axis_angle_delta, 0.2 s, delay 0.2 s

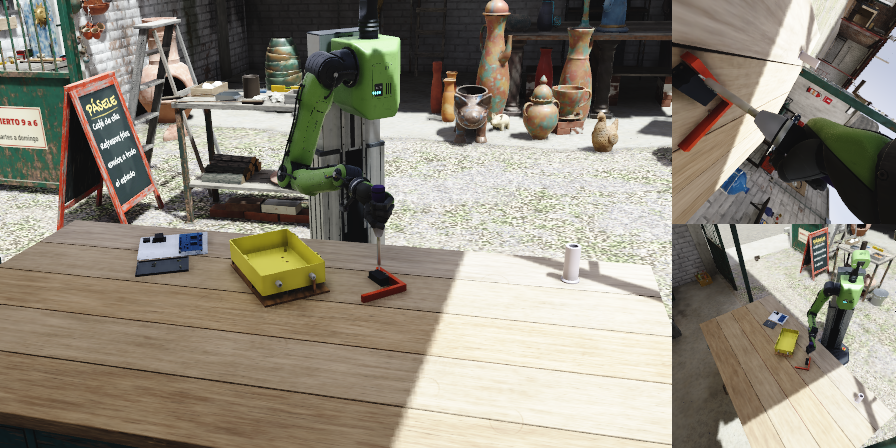R 552 -299 946, 76 -63 -14, 61 78 -14, 0, tips 36 65 103, 19 35 72, 6 34 71, -9 30 67. Base. Camera 1950 -1187 1590, -82 45 -37, 49 87 -3

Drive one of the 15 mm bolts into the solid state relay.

position: -0.2 0.1 1.3; rotation: 0.89 0.45 0.00 0.4; thumb: -0.3 0.9 -0.6; index: 0.2 0.8 -1.8; middle: 0.0 1.0 -1.7; ring: -0.1 1.2 -1.8
base: 0.0 0.0 0.0
